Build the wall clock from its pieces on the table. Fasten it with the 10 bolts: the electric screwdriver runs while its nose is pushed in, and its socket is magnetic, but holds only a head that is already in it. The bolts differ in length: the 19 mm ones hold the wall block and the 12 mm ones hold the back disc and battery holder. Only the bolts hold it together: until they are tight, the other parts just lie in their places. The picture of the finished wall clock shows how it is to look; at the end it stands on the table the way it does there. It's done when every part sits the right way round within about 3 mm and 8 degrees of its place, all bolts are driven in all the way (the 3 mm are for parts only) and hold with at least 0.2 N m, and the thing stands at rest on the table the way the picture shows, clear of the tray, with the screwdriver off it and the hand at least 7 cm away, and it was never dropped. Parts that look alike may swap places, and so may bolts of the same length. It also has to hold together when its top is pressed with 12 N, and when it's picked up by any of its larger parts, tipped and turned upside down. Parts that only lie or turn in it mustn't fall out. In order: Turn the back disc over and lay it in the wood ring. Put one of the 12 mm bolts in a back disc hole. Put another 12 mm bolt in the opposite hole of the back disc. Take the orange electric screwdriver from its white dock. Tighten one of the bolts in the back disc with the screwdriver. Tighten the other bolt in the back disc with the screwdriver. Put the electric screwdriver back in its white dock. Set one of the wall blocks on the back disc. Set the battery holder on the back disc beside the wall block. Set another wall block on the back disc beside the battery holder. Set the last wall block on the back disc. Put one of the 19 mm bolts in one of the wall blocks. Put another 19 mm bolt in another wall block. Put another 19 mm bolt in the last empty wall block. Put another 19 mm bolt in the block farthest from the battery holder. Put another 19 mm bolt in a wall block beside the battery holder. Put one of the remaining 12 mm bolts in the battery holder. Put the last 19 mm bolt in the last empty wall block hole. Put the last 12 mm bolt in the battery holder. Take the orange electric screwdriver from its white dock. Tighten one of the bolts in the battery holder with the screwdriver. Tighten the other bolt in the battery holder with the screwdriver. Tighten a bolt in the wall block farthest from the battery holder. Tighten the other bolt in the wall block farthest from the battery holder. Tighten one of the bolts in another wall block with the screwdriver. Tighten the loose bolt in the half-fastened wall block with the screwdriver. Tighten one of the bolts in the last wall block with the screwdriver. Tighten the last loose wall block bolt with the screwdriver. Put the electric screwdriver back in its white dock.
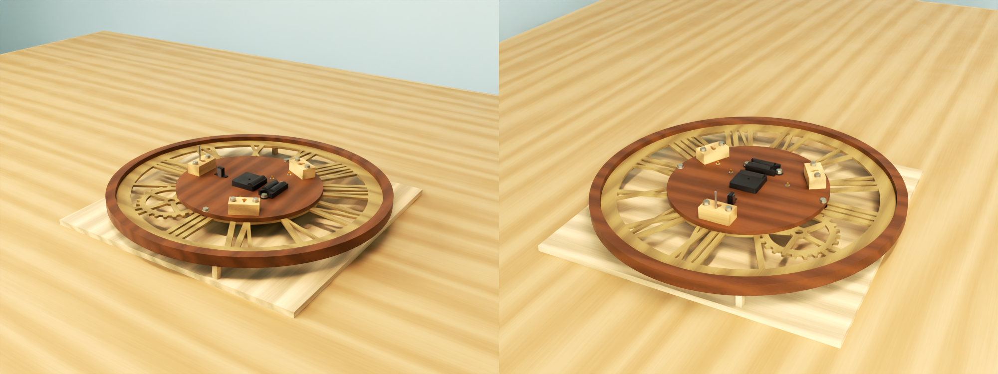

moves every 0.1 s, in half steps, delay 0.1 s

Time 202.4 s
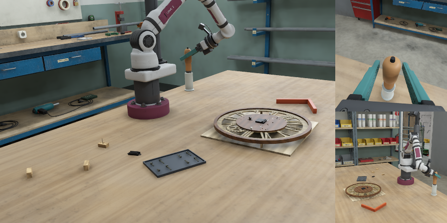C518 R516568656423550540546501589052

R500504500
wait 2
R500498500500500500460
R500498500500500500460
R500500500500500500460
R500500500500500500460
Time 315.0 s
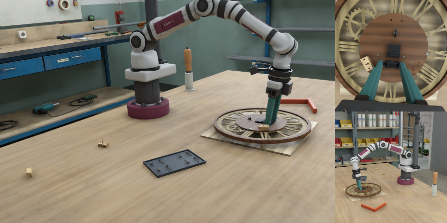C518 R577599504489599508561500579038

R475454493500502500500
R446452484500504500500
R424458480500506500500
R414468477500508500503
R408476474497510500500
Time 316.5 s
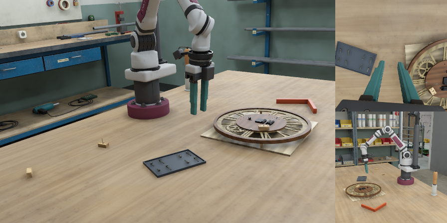C518 R515580486495600506575500566030

R400498474497510503497
R402500472496510502500
R403502471497508500500
R402504472499508502500
R400506471499508502496
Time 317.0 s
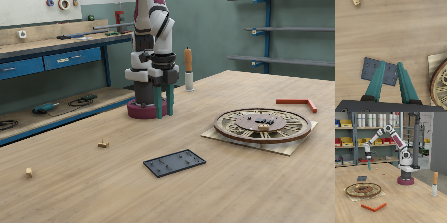C518 R490580479496600505581500559027

R400508471496508502500
R402510472496510502500
R400512471499510502500
R400514471499508502500
R402516472497508500500
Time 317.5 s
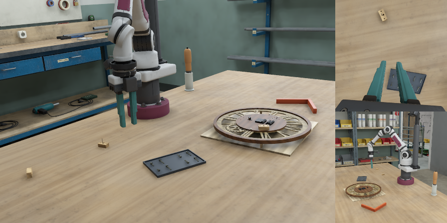C518 R464583472497600505585500552023

R405516475496508502503
R405516475496508502500
R402516472497510500500
R402520472497510500495
R402526472499508502500
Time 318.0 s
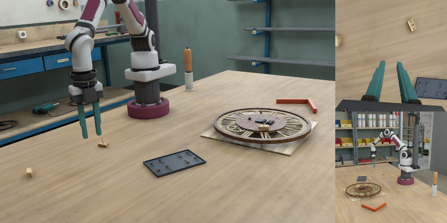C518 R439587465499600503589500545026

R403530471497508503500
R406530470496508502500
R406532473496508502500
R405536475497508500500
R412538475497508500500
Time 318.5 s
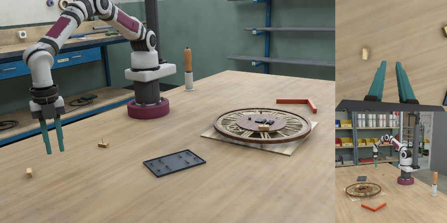C518 R415594458500600502592500539021

R422538476496508502500
R441532478496506502500
R459524485
R476514491499502502500
hold
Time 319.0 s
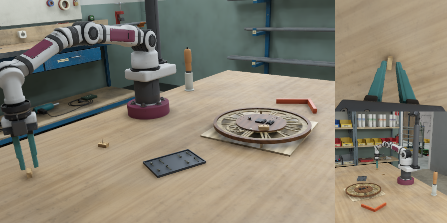C518 R399602453500600501594499535021

hold
hold
hold
hold
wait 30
R500504500
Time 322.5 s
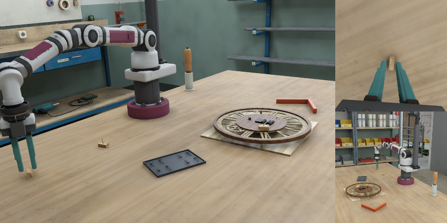C518 R399602453500600500594500534021

R501512498497502500500
R503518497
R501518498
R501514498498500499500
R500508500
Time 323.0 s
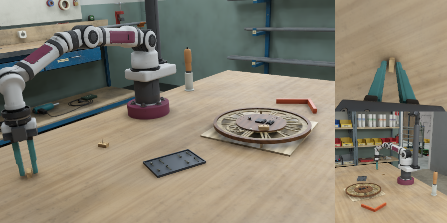C518 R399606453500600499594501533021

hold
hold
hold
R500500500500500500479
hold
hold
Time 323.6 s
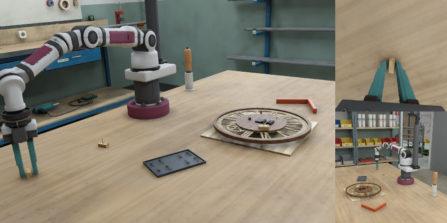C518 R399607453500600498594500533019

hold
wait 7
R503490500
R507476501500502500500
R523464503502506501500
R546454506503512500500
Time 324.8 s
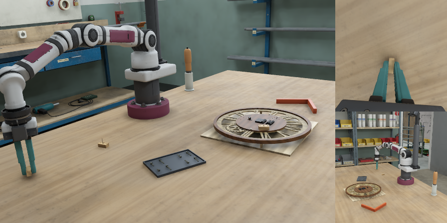C518 R400604453500600498595501533011

R568452511501518498500
R580456516500522500500
R585466522500524500500
R588476528500526500500
R589488530498528499500
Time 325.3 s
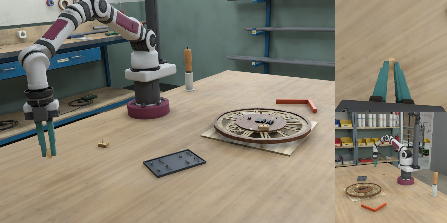C518 R416593456498600498599502517011

R588502535500530497500
R585516538500530497500
R581528540503530497500
R572538538503526497500
R559546535503522497500
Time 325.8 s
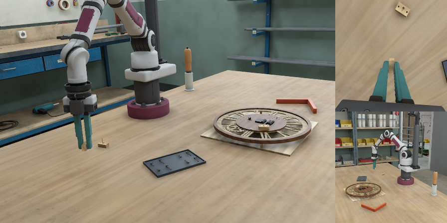C518 R439595465498600497600502491011

R543546527503516497500
R524538514503510497500
R509526505
hold
hold
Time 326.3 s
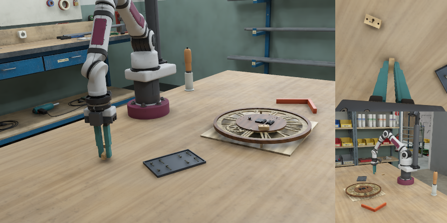C518 R448605471499600499598501478011

hold
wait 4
R500502500
hold
R500506500
R500508500
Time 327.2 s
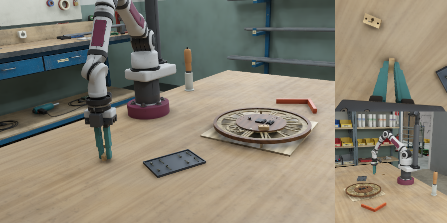C518 R448606470499600499598500478011

R500510500
R500508500
R500500500
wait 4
R500500500500500500515
R500500500500500500508
hold
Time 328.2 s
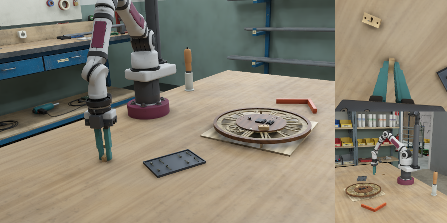C518 R448607470499600499598500478011

hold
hold
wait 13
R500486500
R500470500500502500505
R500462503504510495500
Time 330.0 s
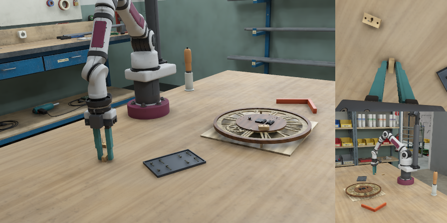C518 R448606470499600499598500478019

R501466506507520488503
R501478508510526485500
R501490508511530483500
R501496508511532483500
R502496507511532483500
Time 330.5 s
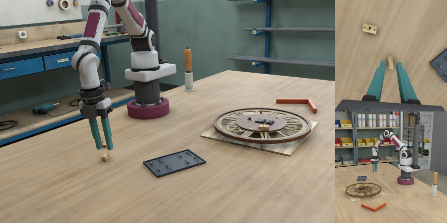C518 R448599472509600504592493461024

R502496507512530482505
R502498504512530482500
R500498503512530482500
R502500504511530480500
R502500504511528480500
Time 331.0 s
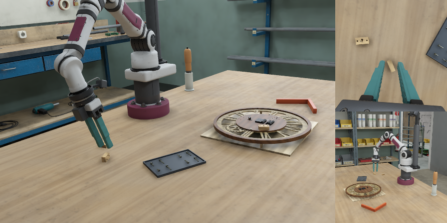C518 R449598473527596510575485436029

R503500503512528479504
R502500501510528478500
R502500501510528478500
R503502500510528478500
R501500498512528476504
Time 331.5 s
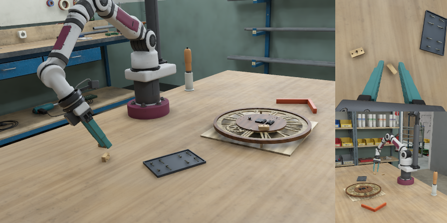C518 R449598474547588509553480417033

R501500498512528476500
R500502500512526476500
R500502497512526476500
R498500496510526475500
R499500494510524475500
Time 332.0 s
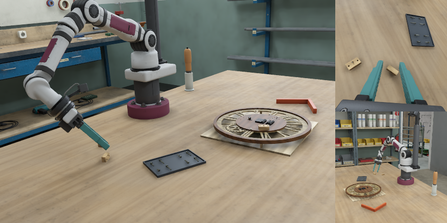C518 R450598474567574504526482405037

R501502496510524475505
R499502494510524475500
R497502495511524473500
R498504493510524472500
R498504493510524472500
